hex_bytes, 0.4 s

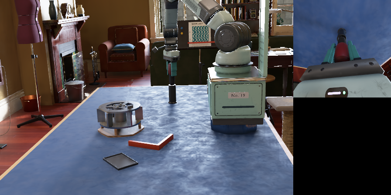R 116 365 1946, 0 100 0, -39 0 92, 37. Camera 528, -1 25 97, 100 5 0

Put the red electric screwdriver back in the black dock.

7FE802843800800800FFF
